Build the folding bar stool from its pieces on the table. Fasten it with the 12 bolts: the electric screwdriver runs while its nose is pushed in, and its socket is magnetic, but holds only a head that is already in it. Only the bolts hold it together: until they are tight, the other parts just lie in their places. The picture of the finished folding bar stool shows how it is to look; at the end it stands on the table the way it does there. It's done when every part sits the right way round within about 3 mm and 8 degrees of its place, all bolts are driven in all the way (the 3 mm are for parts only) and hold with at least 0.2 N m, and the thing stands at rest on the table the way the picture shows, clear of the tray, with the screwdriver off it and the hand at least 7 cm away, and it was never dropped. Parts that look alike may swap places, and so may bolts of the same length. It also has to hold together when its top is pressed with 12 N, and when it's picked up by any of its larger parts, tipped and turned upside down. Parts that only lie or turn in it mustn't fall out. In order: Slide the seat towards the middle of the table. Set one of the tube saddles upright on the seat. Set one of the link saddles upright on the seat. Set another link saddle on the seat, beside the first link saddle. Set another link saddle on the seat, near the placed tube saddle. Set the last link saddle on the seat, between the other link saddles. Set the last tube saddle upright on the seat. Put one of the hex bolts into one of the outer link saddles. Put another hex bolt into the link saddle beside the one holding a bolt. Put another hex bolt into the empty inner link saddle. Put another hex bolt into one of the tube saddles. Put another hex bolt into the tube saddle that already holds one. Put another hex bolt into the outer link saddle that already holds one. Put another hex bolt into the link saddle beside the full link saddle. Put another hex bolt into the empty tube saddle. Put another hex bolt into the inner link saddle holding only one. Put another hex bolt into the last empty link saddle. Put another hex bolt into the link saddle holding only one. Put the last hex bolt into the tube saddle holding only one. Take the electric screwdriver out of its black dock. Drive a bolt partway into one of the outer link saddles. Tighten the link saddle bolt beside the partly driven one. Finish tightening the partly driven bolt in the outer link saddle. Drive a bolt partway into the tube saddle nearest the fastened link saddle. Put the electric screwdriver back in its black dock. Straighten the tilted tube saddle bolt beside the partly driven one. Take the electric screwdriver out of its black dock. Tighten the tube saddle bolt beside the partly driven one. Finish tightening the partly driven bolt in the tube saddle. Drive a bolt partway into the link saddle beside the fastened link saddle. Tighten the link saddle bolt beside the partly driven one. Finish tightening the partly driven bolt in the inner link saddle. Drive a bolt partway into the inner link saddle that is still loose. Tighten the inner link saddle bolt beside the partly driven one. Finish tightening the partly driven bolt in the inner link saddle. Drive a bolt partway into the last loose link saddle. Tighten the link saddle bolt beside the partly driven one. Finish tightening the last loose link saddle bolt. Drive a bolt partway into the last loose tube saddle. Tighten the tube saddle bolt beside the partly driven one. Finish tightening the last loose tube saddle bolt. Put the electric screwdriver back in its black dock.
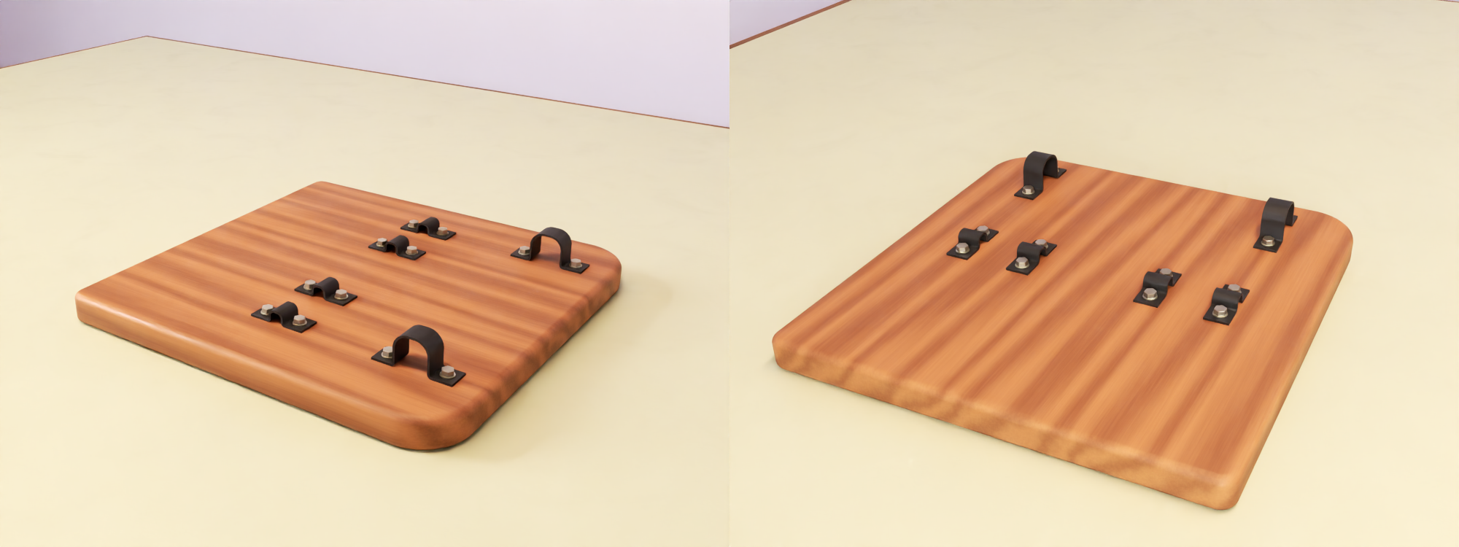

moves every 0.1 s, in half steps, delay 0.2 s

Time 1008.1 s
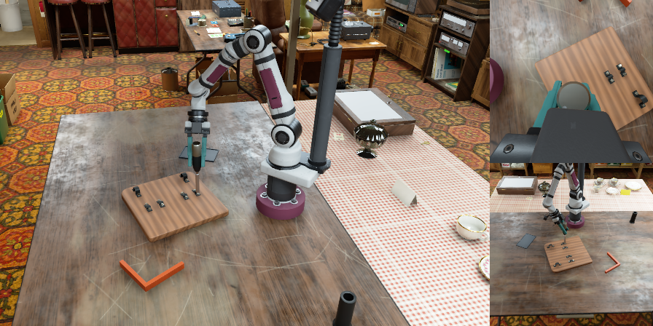C532 R463700559499587451400500502032

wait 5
R500502500
R500506500
R500508500
R502508500
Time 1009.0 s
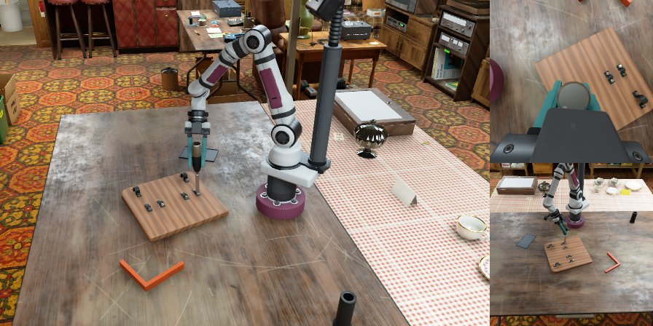C532 R463701559499587450400500502032

R502506500
R500506500
hold
R500504500
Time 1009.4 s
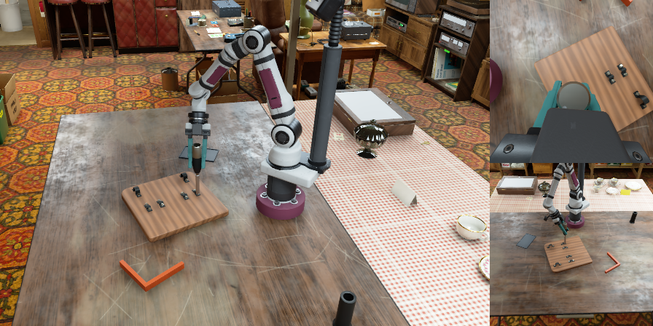C532 R463702559498587450400499502032

R500506500
hold
hold
R500504500
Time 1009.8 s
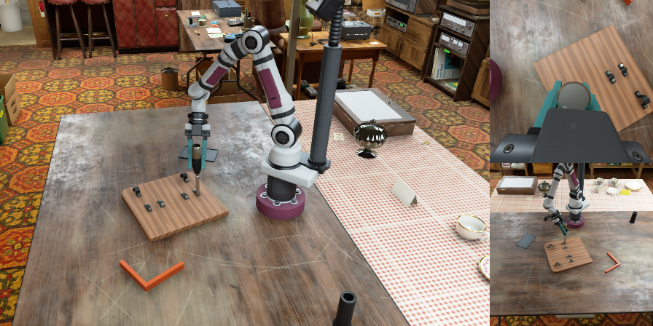C532 R463703559499587450400500502032

hold
hold
R500504500
hold
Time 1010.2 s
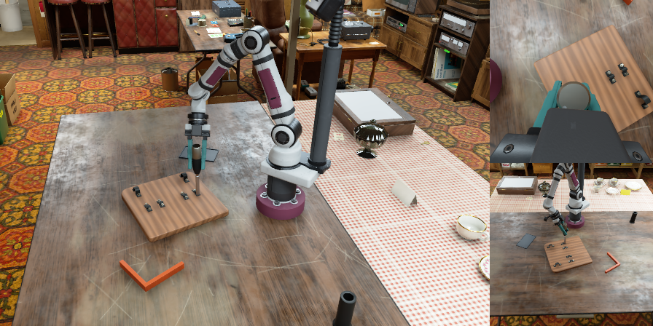C532 R463703559499587450400500502032

R500504500
hold
R500504500
hold
